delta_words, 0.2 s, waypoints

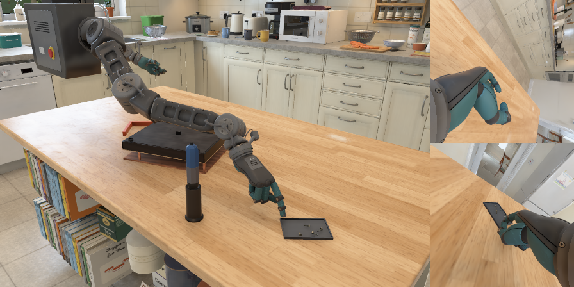R 119 503 790, 6 99 -10, 55 -12 -83, 0, tips 33 78 95, 29 110 122, 6 40 64, -10 38 59. L -285 341 1891, 70 0 -71, -51 -71 -50, 17, tips 17 -25 106, 17 -69 107, 6 -44 74, -10 -40 66. Base. Camera 521, 0 38 92, 100 1 0

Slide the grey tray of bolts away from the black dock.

R right 3 down 5 near 4 tipaway 0t500499501i500500500m500500501r500500501 L right 0 close 1t500500500i500500500m500500500r500500500 B500500500
